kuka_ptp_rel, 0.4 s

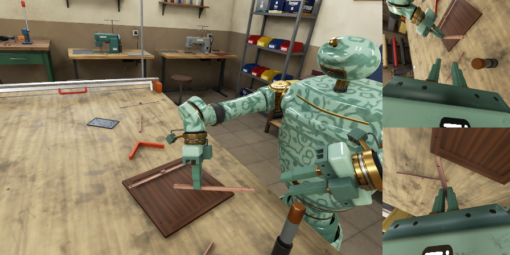R joints 88 12 -52 73 114 -118 -44, 620 -20 158, 4 38 -92, -68 -66 -31, 8. L joints 83 60 -38 117 126 -87 -58, 525 189 299, 38 -67 -64, -50 43 -75, 26. Torso joints 198. Base. Camera 898 413 598, -43 -78 -45, -89 45 8

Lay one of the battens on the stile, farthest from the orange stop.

R: PTP_REL {A1 -1.63, A2 -4.76, A3 -3.03, A4 -5.59, A5 -4.66, A6 -6.77, A7 -25.62}
R: GRIP(0.0)
